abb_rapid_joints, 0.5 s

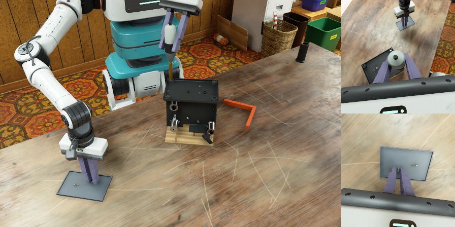R joints 64 44 -71 66 -107 83 55, 550 -356 16, 0 0 -100, -57 -82 0, 12. L joints 102 30 -74 128 85 -77 50, 377 -27 328, 37 -45 -81, -78 -63 0, 37. Torso joints 349. Base. Camera 1245 -359 798, -73 28 -63, 37 93 -1
T_ROB_R: MoveAbsJ [64.1,43.9,-70.9,66.4,-107.0,83.3,55.0], vmax, fine, tool0;
T_ROB_R: g_MoveTo 12.1;
T_ROB_L: MoveAbsJ [102.2,30.4,-74.4,127.6,85.0,-76.9,49.8], vmax, fine, tool0;
T_ROB_L: g_MoveTo 36.7;
Set_torso [349.0];
Set_base [0.0,0.0,0.0];

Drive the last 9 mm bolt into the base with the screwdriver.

T_ROB_R: MoveAbsJ [63.7,44.4,-70.9,67.9,-107.1,83.2,56.5], vmax, fine, tool0;
T_ROB_L: MoveAbsJ [101.8,30.5,-74.7,127.8,84.5,-76.7,49.9], vmax, fine, tool0;
T_ROB_L: g_MoveTo 26.8;
Set_base [-0.2,0.0,0.0];
